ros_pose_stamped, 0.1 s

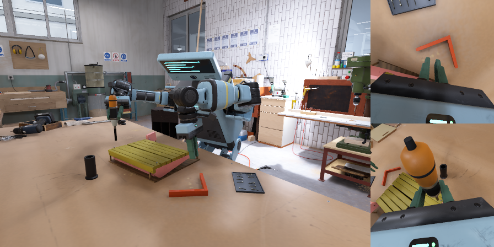R 681 -108 975, 64 52 -57, 63 -78 0, 35. L 651 314 881, -7 12 -99, 99 12 -5, 13. Base. Camera 1240 719 1153, -78 -59 -22, -60 80 0
right_pose: {position: {x: 0.6808, y: -0.1076, z: 0.9754}, orientation: {x: -0.835, y: -0.297, z: -0.436, w: 0.154}}
right_gripper: {position: 0.0348}
left_pose: {position: {x: 0.6508, y: 0.3145, z: 0.8805}, orientation: {x: -0.663, y: -0.745, z: -0.023, w: 0.067}}
left_gripper: {position: 0.0131}
base: {forward: 0.0000, left: 0.0000, turn_left: 0.000}

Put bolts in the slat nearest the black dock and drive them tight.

right_pose: {position: {x: 0.6858, y: -0.1045, z: 0.9650}, orientation: {x: -0.838, y: -0.287, z: -0.441, w: 0.146}}
right_gripper: {position: 0.0000}
left_pose: {position: {x: 0.6366, y: 0.3445, z: 0.8792}, orientation: {x: -0.643, y: -0.752, z: -0.074, w: 0.128}}
base: {forward: 0.0000, left: -0.0001, turn_left: 0.000}
